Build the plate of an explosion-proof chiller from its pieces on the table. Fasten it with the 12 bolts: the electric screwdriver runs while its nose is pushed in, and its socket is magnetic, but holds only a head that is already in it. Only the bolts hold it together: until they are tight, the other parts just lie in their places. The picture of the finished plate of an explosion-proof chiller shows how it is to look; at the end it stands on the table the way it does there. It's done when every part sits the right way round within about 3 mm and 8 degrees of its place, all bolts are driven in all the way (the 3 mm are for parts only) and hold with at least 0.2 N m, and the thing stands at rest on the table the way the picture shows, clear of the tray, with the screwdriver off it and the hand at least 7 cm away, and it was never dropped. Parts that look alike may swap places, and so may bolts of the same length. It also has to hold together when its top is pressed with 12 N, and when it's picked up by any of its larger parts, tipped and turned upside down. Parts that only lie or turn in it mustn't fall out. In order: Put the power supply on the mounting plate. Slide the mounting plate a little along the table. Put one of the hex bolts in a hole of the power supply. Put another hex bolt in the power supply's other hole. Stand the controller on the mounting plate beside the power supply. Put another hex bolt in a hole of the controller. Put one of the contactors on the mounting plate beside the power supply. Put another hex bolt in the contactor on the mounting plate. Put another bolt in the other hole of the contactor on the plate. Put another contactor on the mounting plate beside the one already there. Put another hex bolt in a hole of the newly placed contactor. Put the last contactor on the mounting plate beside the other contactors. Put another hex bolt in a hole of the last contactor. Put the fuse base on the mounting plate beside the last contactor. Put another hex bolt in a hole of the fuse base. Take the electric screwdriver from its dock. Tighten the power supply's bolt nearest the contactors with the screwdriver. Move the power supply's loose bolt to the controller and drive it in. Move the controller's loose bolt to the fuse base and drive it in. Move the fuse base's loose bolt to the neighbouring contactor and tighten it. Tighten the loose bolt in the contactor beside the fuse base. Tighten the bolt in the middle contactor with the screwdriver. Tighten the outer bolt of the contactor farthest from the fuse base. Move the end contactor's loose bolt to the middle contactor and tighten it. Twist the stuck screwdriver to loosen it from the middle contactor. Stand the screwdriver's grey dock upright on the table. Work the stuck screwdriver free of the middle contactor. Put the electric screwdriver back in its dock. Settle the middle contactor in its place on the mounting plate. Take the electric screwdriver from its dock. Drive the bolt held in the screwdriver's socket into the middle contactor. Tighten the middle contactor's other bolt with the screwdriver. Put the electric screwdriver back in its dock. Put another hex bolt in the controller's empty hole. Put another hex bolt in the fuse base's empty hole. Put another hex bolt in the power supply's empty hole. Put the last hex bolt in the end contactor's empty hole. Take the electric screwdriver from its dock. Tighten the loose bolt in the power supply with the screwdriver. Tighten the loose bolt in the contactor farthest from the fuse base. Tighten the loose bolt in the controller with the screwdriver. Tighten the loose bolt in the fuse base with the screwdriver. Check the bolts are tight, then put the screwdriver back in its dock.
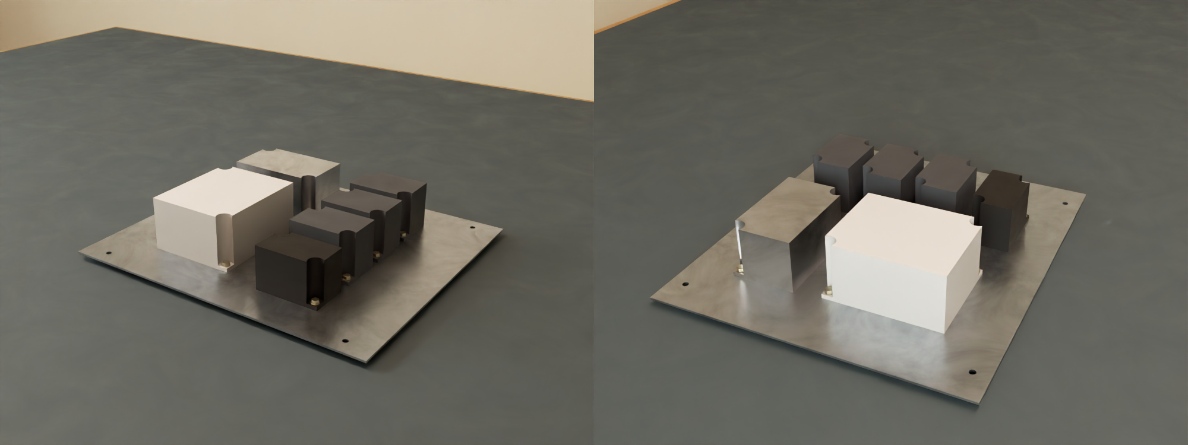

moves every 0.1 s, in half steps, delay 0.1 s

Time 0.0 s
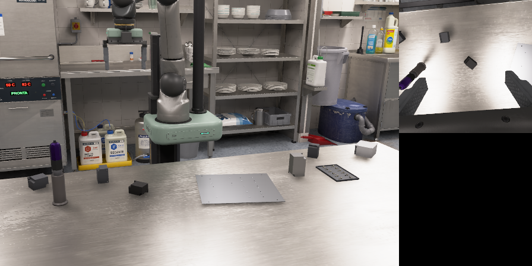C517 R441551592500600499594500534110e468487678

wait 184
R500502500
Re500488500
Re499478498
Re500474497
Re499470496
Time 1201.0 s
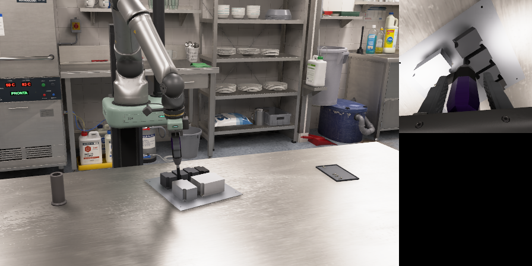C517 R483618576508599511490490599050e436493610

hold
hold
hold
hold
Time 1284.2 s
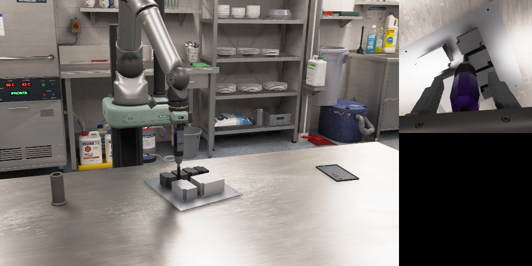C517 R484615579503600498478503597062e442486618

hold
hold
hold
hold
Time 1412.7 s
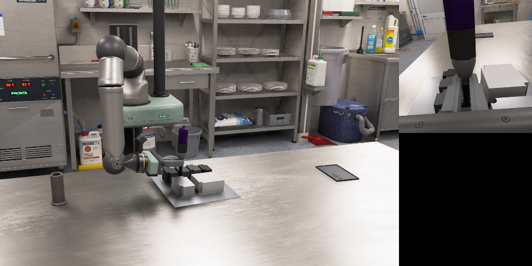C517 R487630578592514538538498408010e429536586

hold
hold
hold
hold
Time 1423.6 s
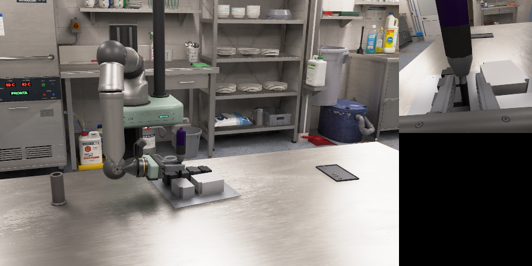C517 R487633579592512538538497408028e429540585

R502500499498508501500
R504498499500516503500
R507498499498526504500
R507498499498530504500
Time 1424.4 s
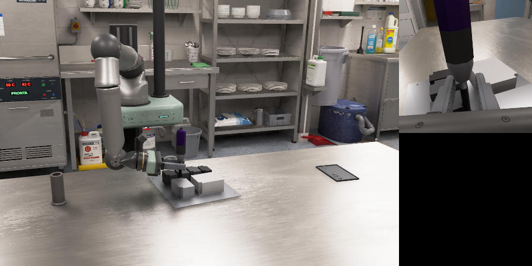C517 R489633579598516513513497401028e425535586

hold
hold
R500500500
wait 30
R500500500500500500472
hold
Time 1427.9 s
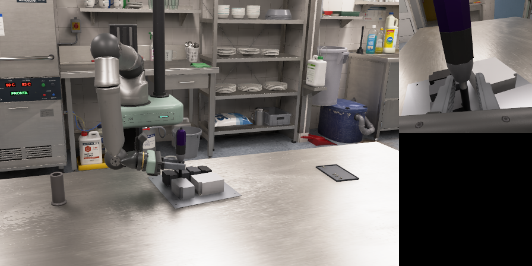C517 R488633578598516513513497401026e425534586

hold
hold
hold
hold
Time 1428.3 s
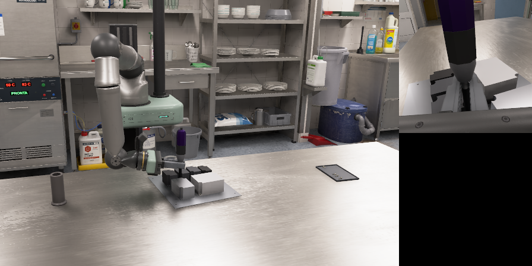C517 R489633579598516513514497401010e425534587

hold
hold
hold
hold
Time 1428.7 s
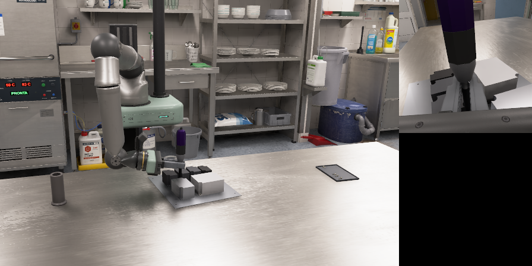C517 R489633579598516513514497401010e425534587

hold
R499500496502500499500
R500500497502492499500
R499500498500482500500
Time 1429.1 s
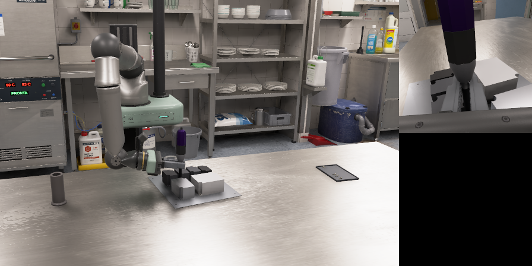C517 R489633579598516515515497401010e425534587

R500500500500476500500
R499500498500476500500
R499500498500478500500
R499500498500482500500
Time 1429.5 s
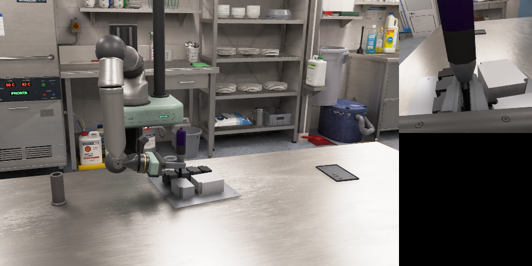C517 R489633580593516532533497406010e428536586

hold
hold
R499502496500500500500
hold
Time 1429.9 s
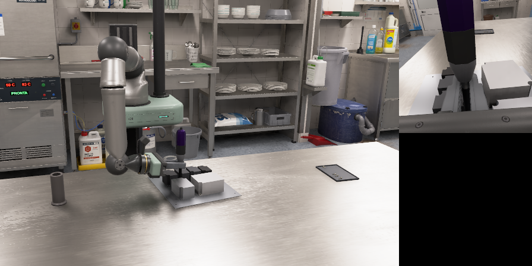C517 R489633580591517537538497408010e430537586

hold
hold
hold
hold
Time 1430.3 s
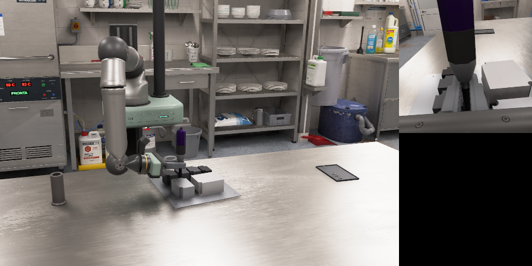C517 R489633580591517538539497408010e430537586

R499500496
hold
hold
hold
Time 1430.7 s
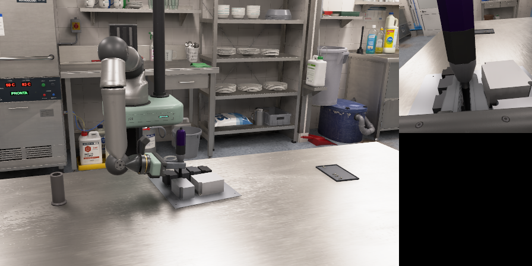C517 R489633580591517538539497408010e430537586

hold
hold
hold
hold
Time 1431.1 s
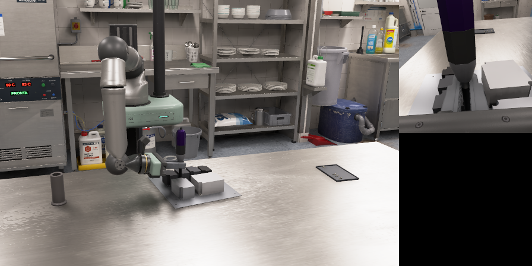C517 R489633580591517538539496408010e430537586

hold
hold
hold
hold
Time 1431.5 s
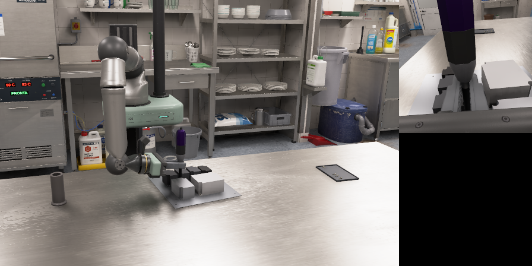C517 R489633580591517538539496408010e430537586

R499500496502498499500
R499500498502488499500
R499500498500480500500
R499500498500476500500
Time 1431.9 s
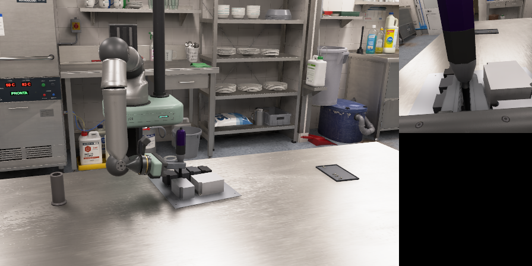C517 R489633580589517543544496410010e431537586

R499500498500476500500
R499502498500478500500
R499502498500482500500
hold
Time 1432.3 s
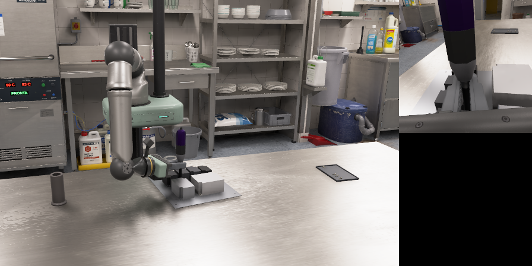C517 R489633581580517558559496420010e436540585

hold
hold
hold
hold
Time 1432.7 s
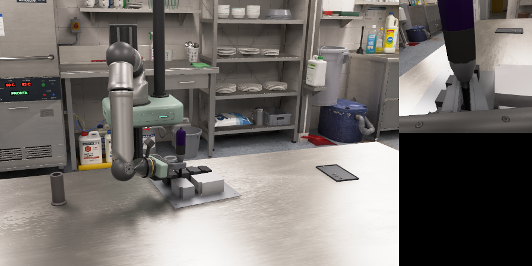C517 R489633581578517560561497421010e437541585

hold
hold
hold
hold
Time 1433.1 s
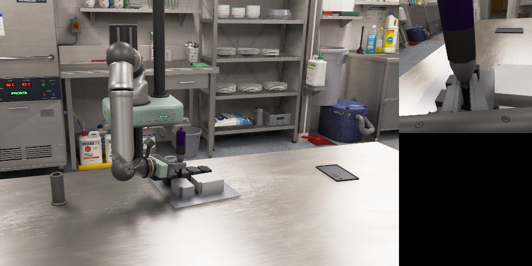C517 R489633581578517560561497421010e437541585

hold
hold
hold
hold
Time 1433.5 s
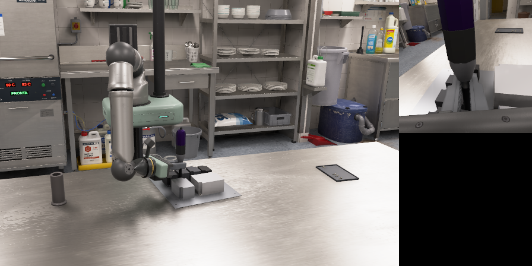C517 R489633581578517560561497421010e437541585

hold
hold
hold
hold
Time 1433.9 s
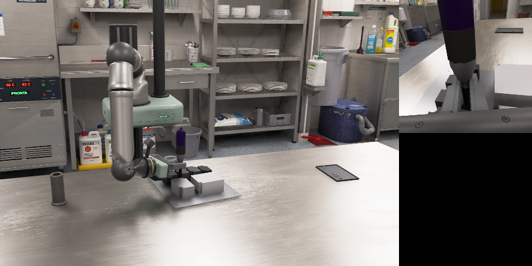C517 R489633581578517560561497421010e437541585

hold
hold
R500500497500500500518
hold
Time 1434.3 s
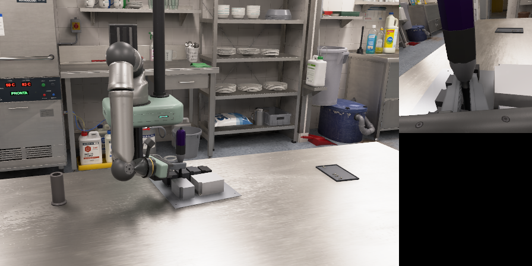C517 R489633581578518560561497421010e437541585

hold
hold
hold
hold
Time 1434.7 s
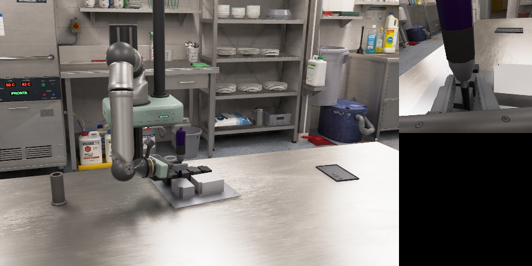C517 R489633580578517560561497421028e437541585

hold
hold
hold
hold
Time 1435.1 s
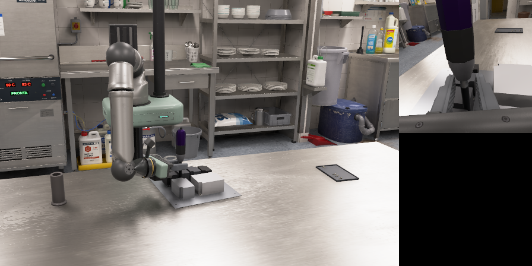C517 R489633580578517560561497421028e437541585

hold
R500500500500502500500
R502500499500508500500
R500500497500514500500
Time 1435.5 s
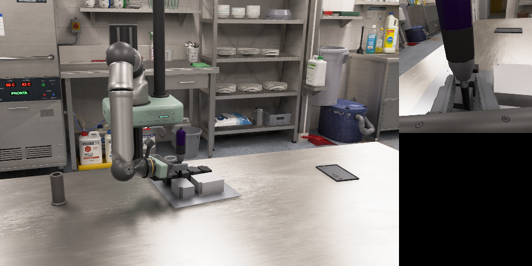C517 R489633580580517558559497419028e436541585

R500500497502520499500e490490501
R502500499502522499500
R502500499500524500500
R500500497500528500500
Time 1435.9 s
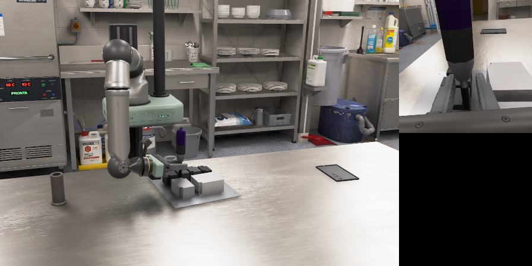C517 R489633580588517544545497411028e433538585

R500498497500528500500
R502500496500526500500
R502500496500526500500
R500500497502524499500
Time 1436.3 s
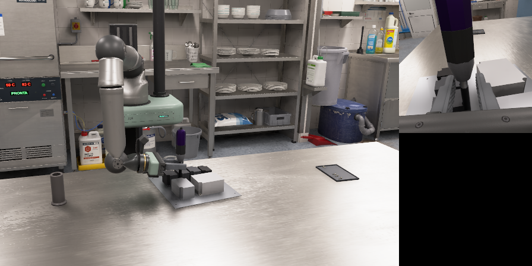C517 R489633579595516527527497404028e429536586

R499500498502520499500
R500500500500516500500
hold
hold
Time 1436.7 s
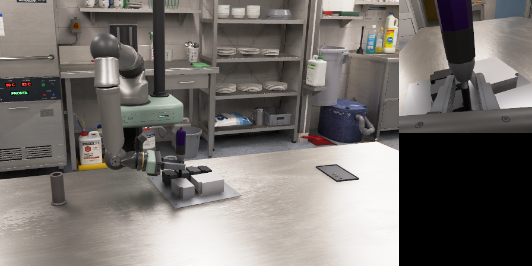C517 R488633579598516513513497401028e424534586

hold
R500500500
hold
hold
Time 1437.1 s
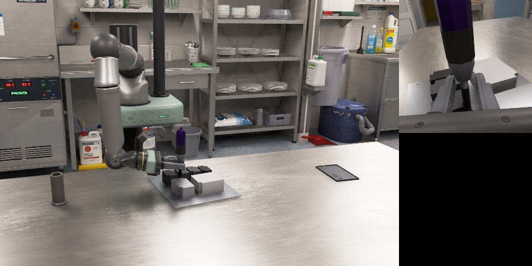C517 R488633579598516513514497401028e424534586

hold
hold
hold
hold
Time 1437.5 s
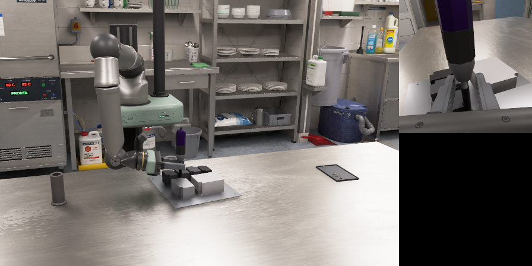C517 R488633579598516513514497401028e424534586

hold
hold
hold
hold
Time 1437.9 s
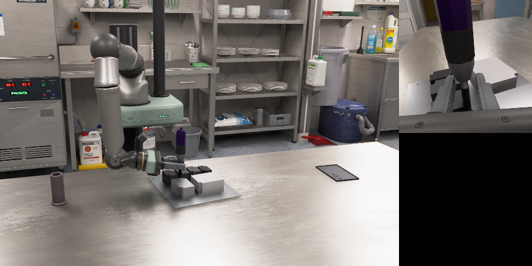C517 R488633579598516513514497401028e424534586

hold
hold
hold
hold
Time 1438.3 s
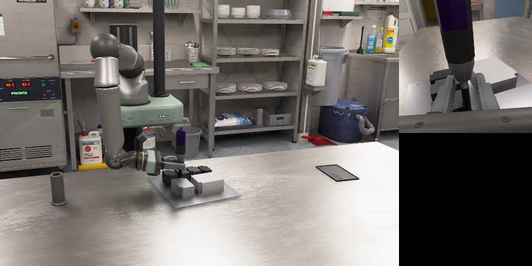C517 R488633579598516513514497401028e424534586

hold
hold
hold
hold
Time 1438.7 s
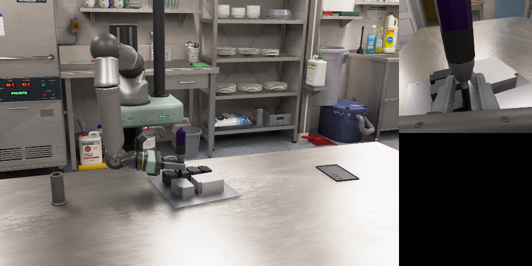C517 R488633579598516513514497401028e424534586

hold
hold
hold
hold
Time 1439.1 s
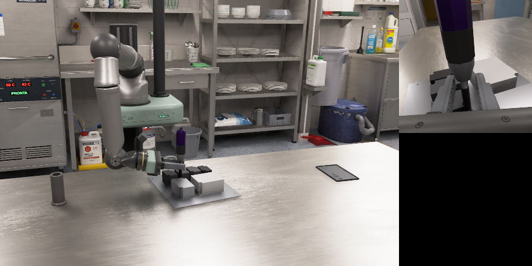C517 R488633579598516513514497401028e424534586

hold
hold
hold
hold
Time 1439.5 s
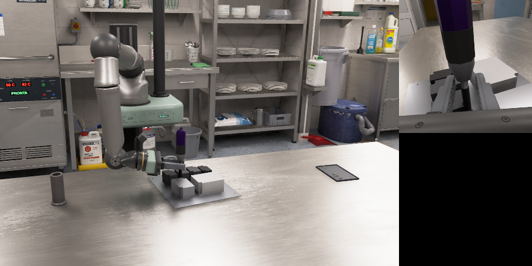C517 R488633579598516513514497401028e424534586

hold
hold
hold
hold
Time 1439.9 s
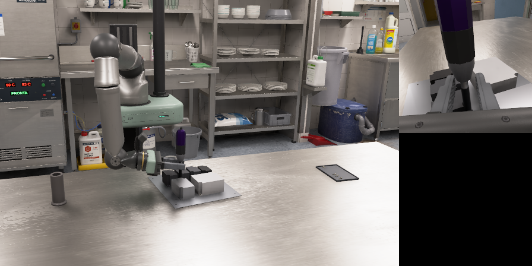C517 R488633579598516513514497401028e424534586

hold
hold
hold
hold
